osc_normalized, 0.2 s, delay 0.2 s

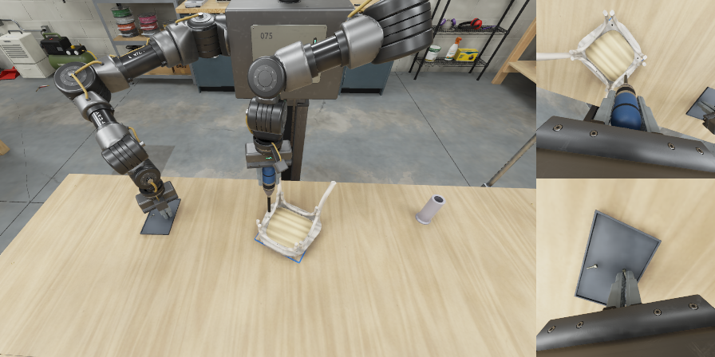R 451 -401 15, 0 0 -100, -60 80 0, 4. L 459 -46 213, -1 -1 -100, 15 -99 1, 35. Base. Camera 910 -15 713, -67 -5 -74, -5 100 -2

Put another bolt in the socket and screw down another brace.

[-0.005, 0.001, 0.016, 0.000, 0.000, 0.000, 1.00, 0.000, 0.000, 0.000, 0.000, 0.000, 0.000, 1.00, 0.000, 0.000, 0.000]
